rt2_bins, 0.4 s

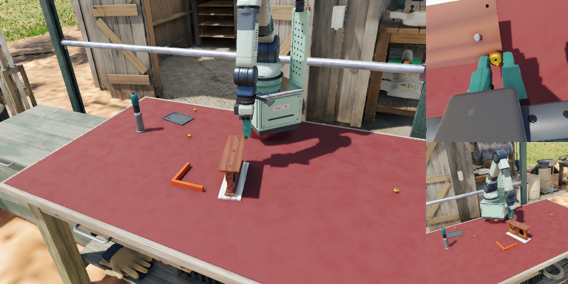R 189 228 151, 0 0 -100, -46 -89 0, 17. Camera 602 1270 760, -22 -84 -50, -95 29 -7

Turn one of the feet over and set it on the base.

0 127 129 122 128 128 128 217
